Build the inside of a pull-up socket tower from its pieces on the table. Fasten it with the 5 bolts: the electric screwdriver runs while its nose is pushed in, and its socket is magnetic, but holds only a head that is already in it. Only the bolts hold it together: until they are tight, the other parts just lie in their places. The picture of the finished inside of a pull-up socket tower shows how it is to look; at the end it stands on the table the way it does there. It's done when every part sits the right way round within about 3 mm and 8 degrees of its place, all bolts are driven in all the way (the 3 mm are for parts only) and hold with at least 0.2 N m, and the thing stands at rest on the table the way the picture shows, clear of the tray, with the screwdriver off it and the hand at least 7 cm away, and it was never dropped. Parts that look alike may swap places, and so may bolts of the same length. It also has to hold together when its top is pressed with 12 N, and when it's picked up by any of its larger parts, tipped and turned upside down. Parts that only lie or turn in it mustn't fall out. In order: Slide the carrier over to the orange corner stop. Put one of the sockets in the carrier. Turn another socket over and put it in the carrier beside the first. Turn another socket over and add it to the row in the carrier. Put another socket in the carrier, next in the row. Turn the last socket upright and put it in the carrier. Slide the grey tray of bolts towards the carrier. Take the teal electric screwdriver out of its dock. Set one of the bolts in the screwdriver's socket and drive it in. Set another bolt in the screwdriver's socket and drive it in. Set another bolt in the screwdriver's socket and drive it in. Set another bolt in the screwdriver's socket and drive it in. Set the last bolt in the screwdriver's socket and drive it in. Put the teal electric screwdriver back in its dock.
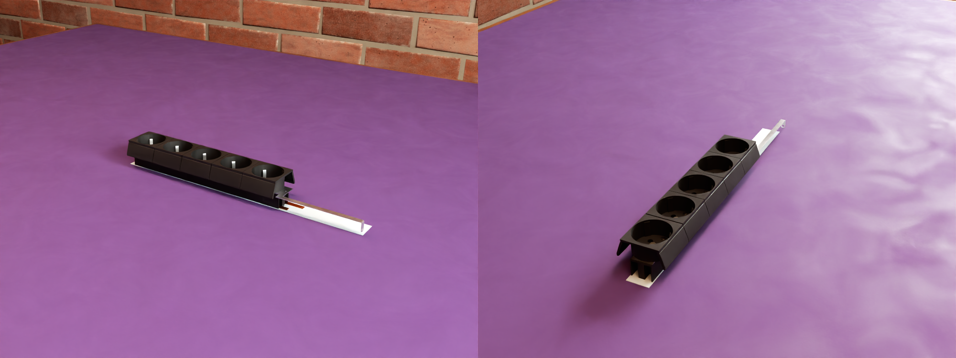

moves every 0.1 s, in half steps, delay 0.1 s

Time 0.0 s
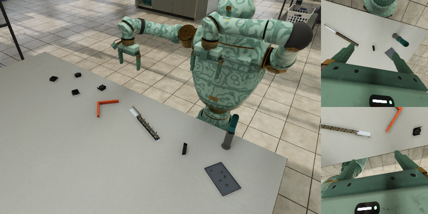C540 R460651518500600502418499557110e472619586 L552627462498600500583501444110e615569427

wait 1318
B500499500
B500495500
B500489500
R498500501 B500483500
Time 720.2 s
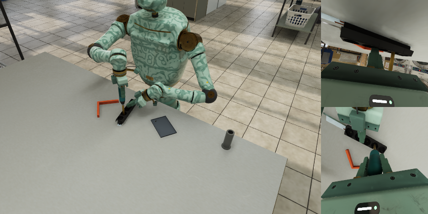C540 R454678486499600499538499407032e410642542 L456708501418557507492501400000e572682496

hold
hold
hold
hold
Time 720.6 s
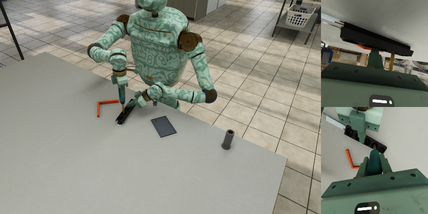C540 R454678486499600499538499407032e410642542 L456708501418557507492501400000e572682496

hold
R498506501
hold
R500506500
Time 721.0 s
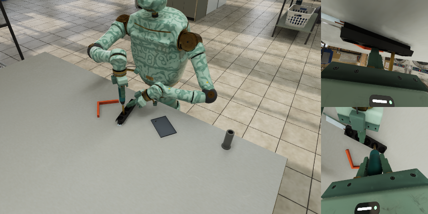C540 R454678486499600499538499407032e410642542 L456708501418557507492501400000e572682496

hold
hold
R500506500
R498508501
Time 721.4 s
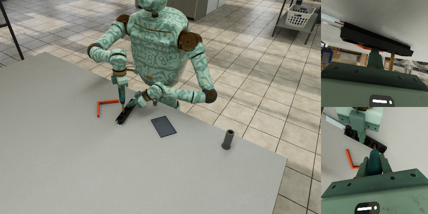C540 R454678486499600499538499407032e410642542 L456708501418557507492501400000e572682496

hold
R498506501
hold
hold
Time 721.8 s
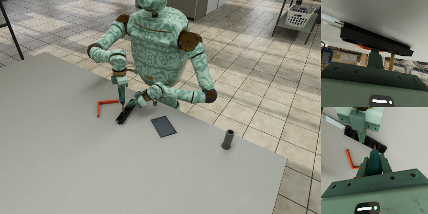C540 R453678486500600499538499407032e410642542 L456708501418557507492501400000e572682496

hold
R500506500
hold
hold
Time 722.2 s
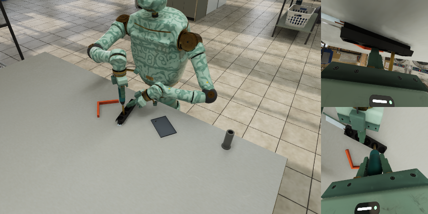C540 R453678486500600499538499407032e410642542 L456708501418557507492501400000e572682496

hold
R501506502
R501502502
R500496500
R500496500
